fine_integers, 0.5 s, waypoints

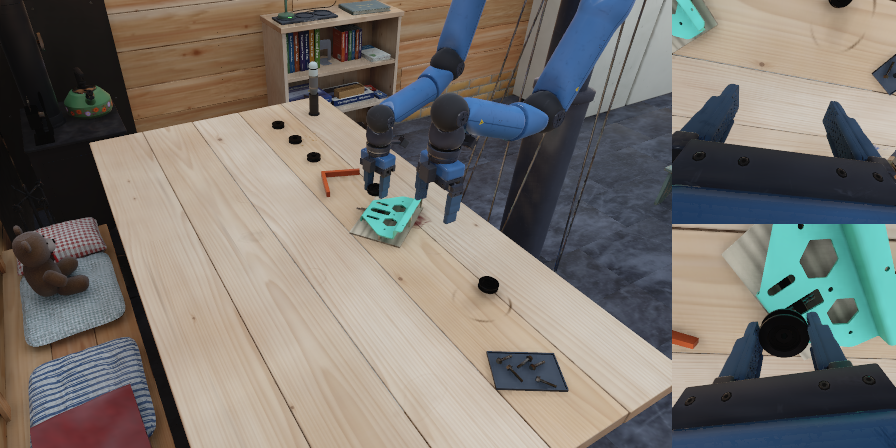R 498 -73 92, 0 1 -100, -23 97 1, 50. L 559 254 252, 1 0 -100, 0 100 0, 94. Base. Camera 1208 963 891, -39 -70 -60, -88 48 1
49836,-7326,9181,-3600,31199,93,4954,55927,25368,25187,7,31356,5,9400,0,0,0

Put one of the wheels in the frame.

49872,-7280,9225,-3601,31207,76,4000,55969,25467,25157,6,31361,-13,9400,2995,4512,17
